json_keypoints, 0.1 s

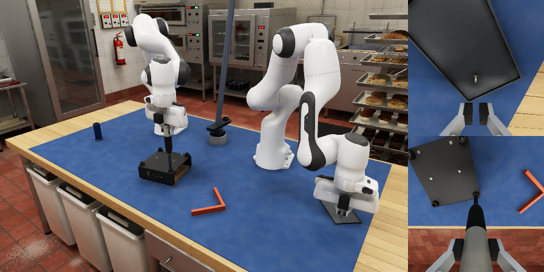R 489 97 263, 1 -1 -100, 0 100 -1, 30. L 311 752 45, 0 0 -100, -13 99 0, 8. Camera 1257 891 717, -72 -57 -40, -61 79 -3
{"right": {"points": [487.8, 98.0, 383.4, 488.7, 72.3, 263.5, 488.8, 122.3, 263.2]}, "left": {"points": [311.3, 751.9, 164.9, 309.2, 766.3, 44.9, 313.0, 738.3, 44.8]}}

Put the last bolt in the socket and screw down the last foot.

{"right": {"points": [487.5, 97.7, 378.4, 488.4, 86.7, 258.5, 488.5, 106.7, 258.3]}, "left": {"points": [311.4, 751.8, 164.8, 309.2, 766.7, 44.9, 313.1, 737.9, 44.8]}}
